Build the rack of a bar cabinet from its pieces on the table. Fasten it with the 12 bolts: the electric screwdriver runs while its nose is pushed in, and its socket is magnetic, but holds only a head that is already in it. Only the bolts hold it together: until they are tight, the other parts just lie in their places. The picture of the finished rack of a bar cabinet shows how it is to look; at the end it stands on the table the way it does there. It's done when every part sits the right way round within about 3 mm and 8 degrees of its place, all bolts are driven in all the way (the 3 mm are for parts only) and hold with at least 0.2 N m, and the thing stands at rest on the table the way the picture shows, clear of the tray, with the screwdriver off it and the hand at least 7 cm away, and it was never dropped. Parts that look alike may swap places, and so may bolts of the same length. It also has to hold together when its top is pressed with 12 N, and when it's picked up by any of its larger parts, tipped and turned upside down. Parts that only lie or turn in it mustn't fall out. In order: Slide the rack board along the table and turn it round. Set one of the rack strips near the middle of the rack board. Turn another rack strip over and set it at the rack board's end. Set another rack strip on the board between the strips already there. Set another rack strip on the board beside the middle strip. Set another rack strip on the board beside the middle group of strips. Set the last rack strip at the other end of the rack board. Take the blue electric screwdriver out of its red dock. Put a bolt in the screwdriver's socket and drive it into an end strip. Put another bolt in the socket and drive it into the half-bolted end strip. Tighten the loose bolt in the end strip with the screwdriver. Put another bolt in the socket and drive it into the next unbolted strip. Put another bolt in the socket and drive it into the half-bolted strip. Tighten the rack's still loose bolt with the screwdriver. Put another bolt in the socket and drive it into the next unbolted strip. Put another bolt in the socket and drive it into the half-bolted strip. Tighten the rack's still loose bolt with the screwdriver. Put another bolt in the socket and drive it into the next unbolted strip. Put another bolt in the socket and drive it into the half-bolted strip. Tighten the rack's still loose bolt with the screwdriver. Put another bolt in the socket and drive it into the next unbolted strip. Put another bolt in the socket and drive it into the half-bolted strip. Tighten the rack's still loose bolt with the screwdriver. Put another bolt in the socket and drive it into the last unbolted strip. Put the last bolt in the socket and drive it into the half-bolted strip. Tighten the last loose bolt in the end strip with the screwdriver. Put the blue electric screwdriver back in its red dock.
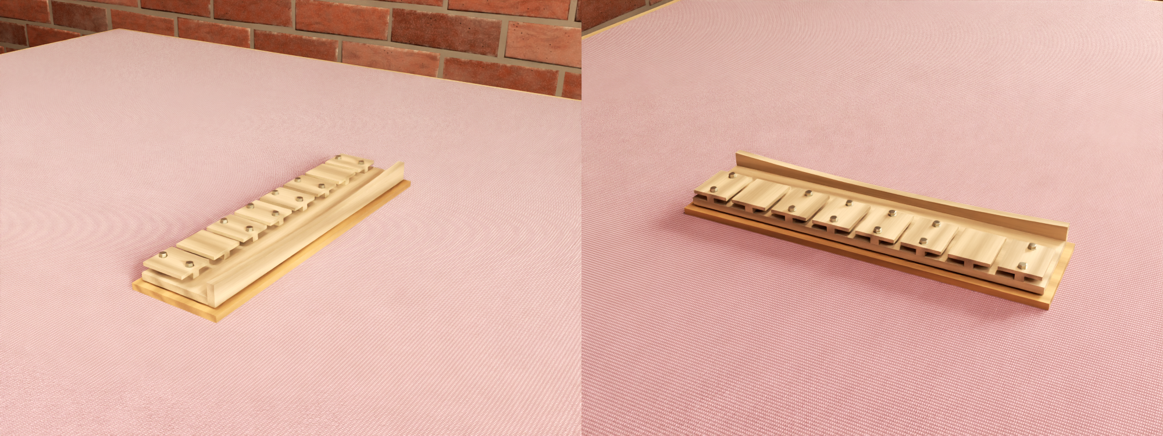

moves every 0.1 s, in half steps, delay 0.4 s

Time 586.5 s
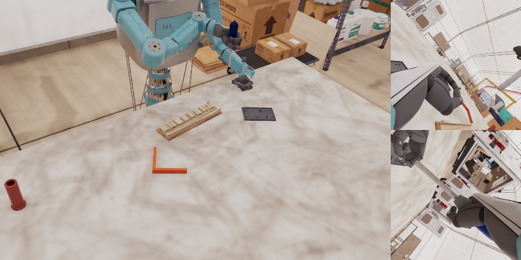C540 R559680610534506406594502534000t537564602i519534573m506533572e472686595 L562732615423480439437505578000t518461606i519448607m507456570e548730721

hold
hold
Rm500510484
hold
Ri503512482
hold
hold
hold
hold
hold
hold
hold
hold
hold
hold
hold
hold
hold
hold
Ri502513482
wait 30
R500500500
R502504497 L500500500500502500500
R507508492500496500500 L500500500500504500500
R514516487500492500500 L500500500500508500500
R520524484500490500500 L499500502500510500500
